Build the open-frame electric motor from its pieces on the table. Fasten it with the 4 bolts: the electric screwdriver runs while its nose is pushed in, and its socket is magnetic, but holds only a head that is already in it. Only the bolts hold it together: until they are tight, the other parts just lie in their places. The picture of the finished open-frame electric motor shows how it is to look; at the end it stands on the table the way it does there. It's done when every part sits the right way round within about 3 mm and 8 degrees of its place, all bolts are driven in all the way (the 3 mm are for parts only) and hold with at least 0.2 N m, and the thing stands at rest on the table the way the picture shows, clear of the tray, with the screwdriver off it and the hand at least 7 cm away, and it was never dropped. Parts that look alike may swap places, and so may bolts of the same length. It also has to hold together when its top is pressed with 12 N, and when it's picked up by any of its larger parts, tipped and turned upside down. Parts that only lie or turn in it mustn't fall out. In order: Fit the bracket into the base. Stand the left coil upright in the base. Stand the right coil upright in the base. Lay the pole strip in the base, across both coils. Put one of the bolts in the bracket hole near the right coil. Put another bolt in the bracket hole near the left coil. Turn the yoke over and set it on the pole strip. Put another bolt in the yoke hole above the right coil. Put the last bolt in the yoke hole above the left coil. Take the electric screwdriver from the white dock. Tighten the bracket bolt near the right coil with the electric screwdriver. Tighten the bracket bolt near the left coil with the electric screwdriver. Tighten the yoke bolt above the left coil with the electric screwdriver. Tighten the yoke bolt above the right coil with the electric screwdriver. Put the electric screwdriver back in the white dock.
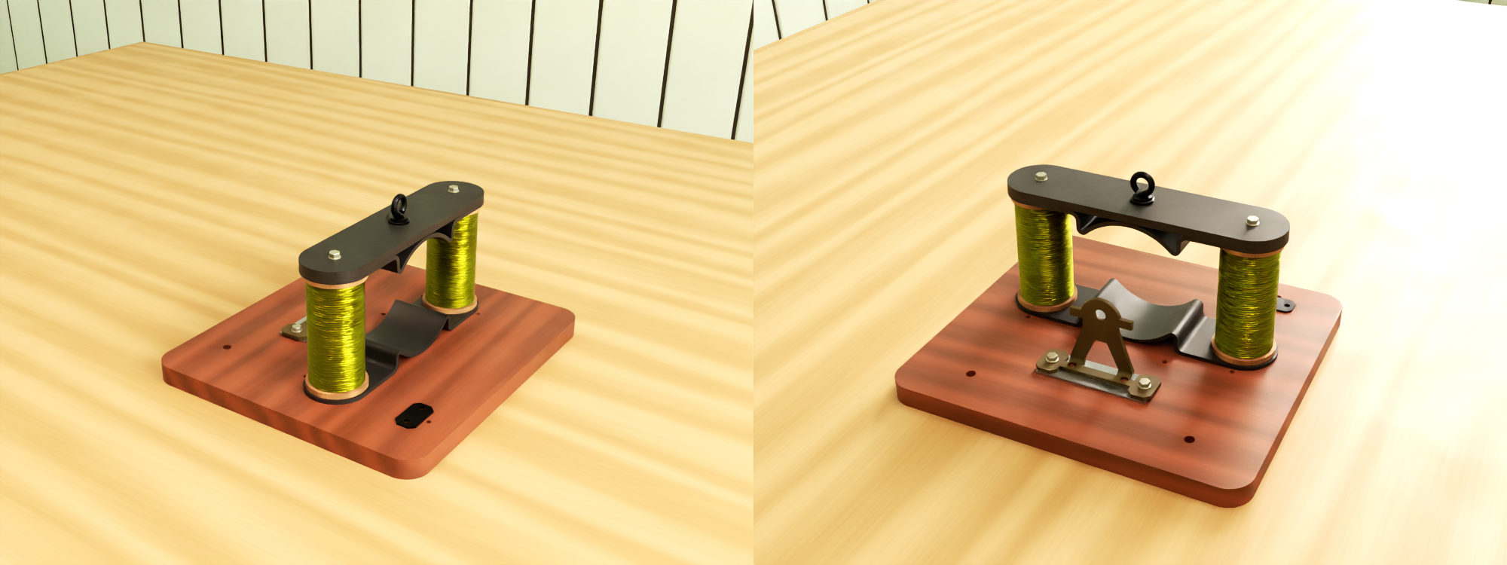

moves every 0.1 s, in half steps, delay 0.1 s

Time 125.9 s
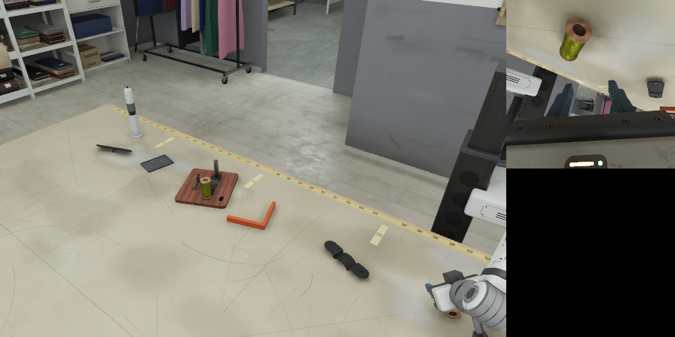C534 R622693403513565575403525495054e673616420

R531508479509548530500
R526514485507538524500
R516516490506524515500
R507516495502512507500
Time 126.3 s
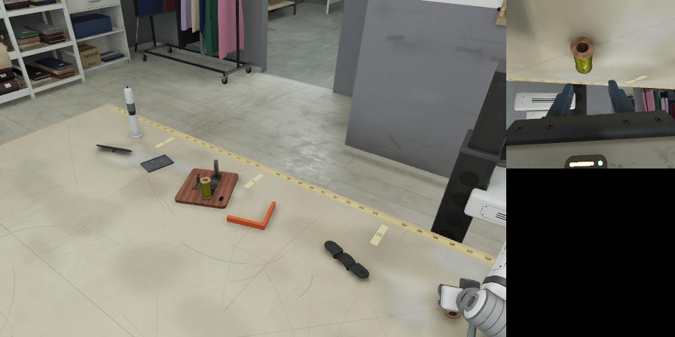C534 R629695399524565572405503530054e673620419

R503512497
hold
hold
hold
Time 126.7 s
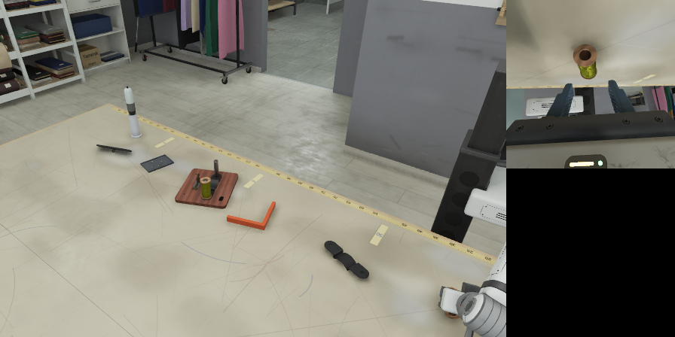C534 R630697398526565571406499535054e673622418

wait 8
R500502500
R503512505
R507524511
R510538519
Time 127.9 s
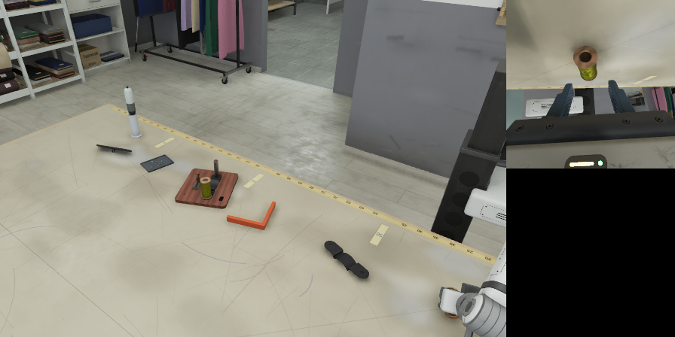C534 R630699398526565571406499535054e672622418

R513548521
R513548519
R508540512
R505526507
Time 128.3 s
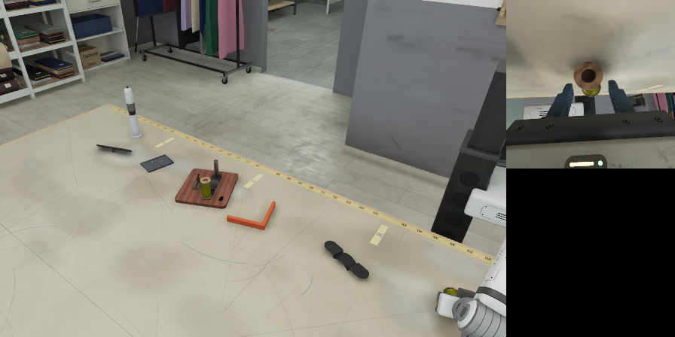C534 R633708402526565571406499535054e672622418

R500514503
R500506500
hold
hold
